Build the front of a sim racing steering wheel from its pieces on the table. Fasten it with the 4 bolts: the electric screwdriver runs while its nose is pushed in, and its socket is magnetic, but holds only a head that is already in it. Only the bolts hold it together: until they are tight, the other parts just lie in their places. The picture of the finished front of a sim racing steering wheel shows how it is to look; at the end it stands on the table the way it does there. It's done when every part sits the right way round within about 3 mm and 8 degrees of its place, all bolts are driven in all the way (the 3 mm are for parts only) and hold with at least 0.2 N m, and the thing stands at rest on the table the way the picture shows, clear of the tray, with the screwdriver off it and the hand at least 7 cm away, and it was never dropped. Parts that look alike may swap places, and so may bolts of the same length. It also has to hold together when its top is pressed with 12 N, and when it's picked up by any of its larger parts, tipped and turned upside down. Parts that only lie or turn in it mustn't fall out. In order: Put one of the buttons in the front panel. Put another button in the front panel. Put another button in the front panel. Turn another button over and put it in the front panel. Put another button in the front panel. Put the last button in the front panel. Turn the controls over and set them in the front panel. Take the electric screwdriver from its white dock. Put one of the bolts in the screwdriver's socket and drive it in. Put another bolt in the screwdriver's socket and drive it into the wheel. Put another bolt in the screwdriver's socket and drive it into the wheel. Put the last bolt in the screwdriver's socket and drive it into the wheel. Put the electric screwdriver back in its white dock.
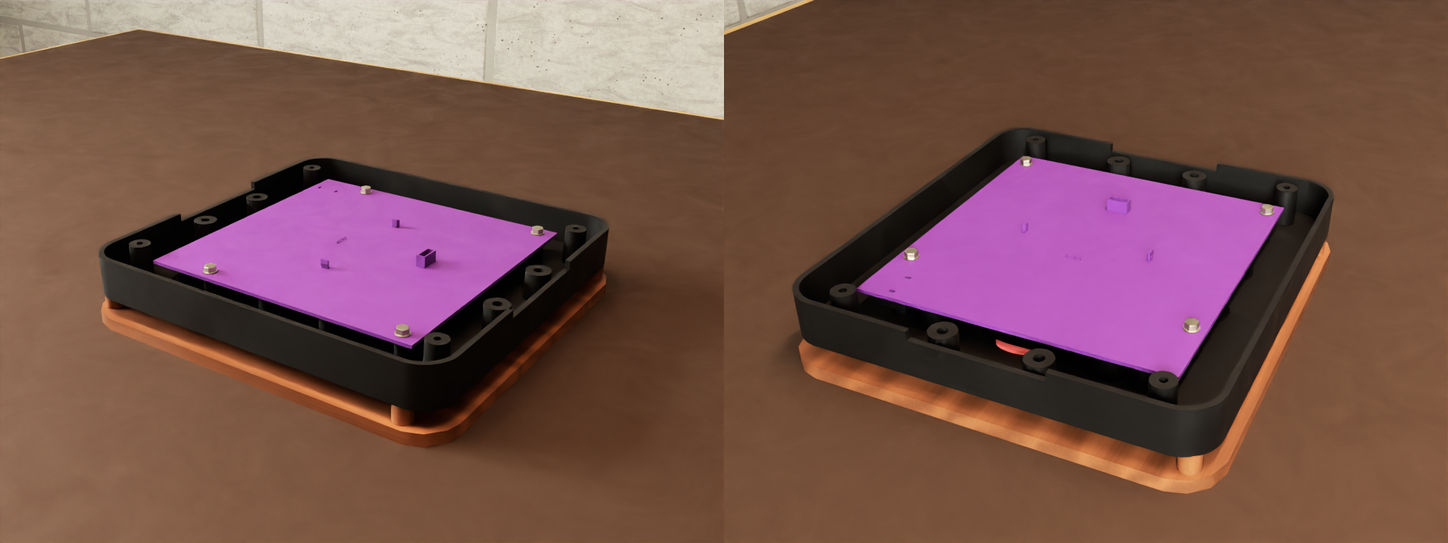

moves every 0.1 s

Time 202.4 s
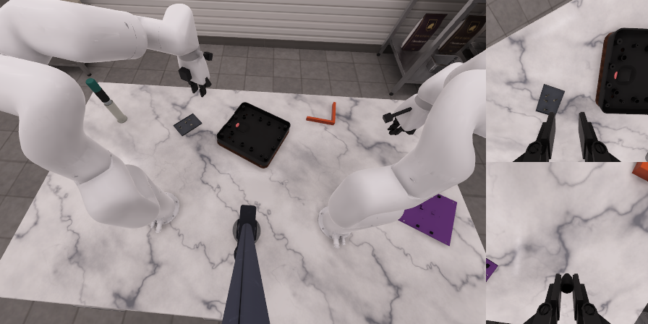C564 R650672372500600500485500599015e591559301 L453651404500600500587500451033e421557307

R447499502500491500500
R446499502500491500500
R449499502500492500500
R447500502499491501500
R448501502499491501500
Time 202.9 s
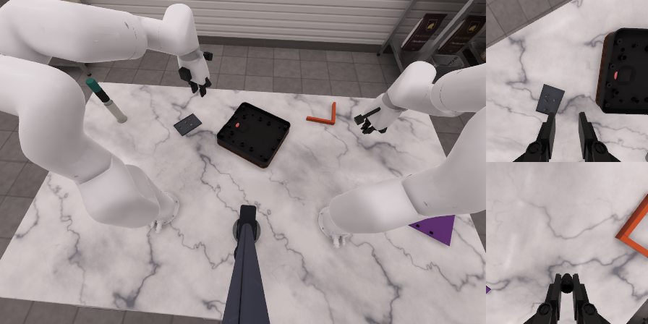C564 R622672373500600500469500595015e592557287 L453651404500600500587500451033e421557307

R448502501500491500500
R447501501500491500500e504500489
R448499501500492500500
R448498502500492501500
R447498502500491501500
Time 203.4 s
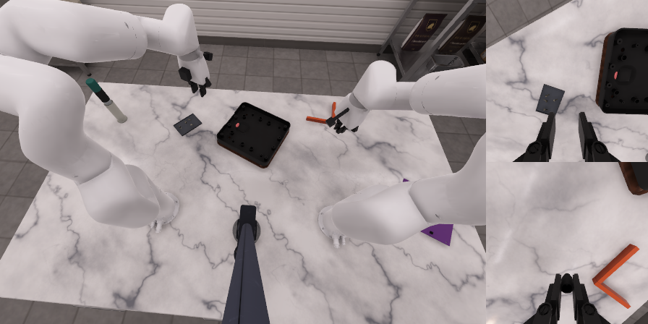C564 R594672374500600500455500589015e593557282 L453651404500600500587500451033e421557307

R448498502500491501500
R448499502500491500500
R447500502500491500500
R447500501500491500500
R447500501500492501500
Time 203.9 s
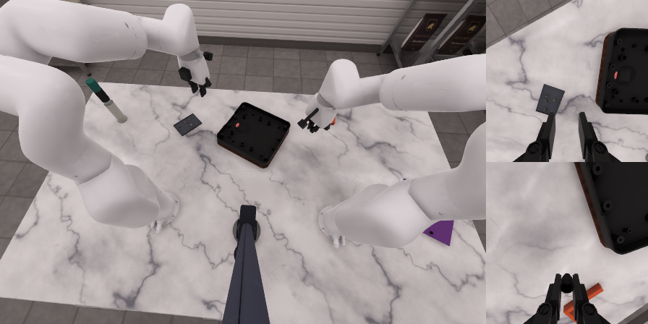C564 R567671374500600500441500581015e589557286 L453651404500600500587500451033e421557307

R449501501500492501500
R449501501500491501500
R447499502500491500500
R449500502500492500500
R449500501500491501500
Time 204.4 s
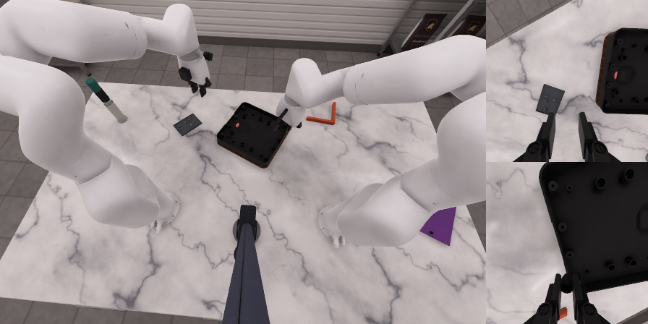C564 R542671375500600499430500571015e580557293 L453651404500600500587500451033e421557307

R448501502501491501500
R448501502501492500500
R448502501500491500500
R447500500500491500500
R449500500500492500500
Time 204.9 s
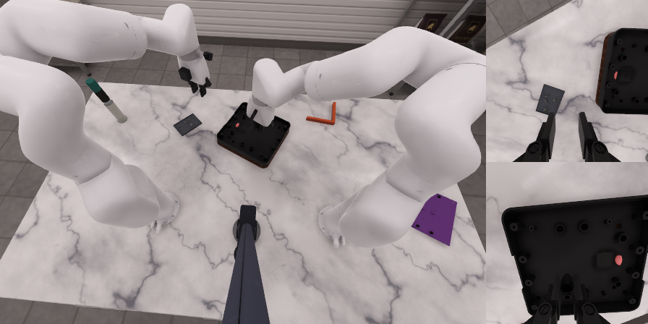C564 R512672376500600500419500558015e568561302 L453651404500600500587500451033e421557307

R447500500500491501500
R449502501500491501500
R453503501501492500500e473514511
R462508502501494500500
R472514502500496500500
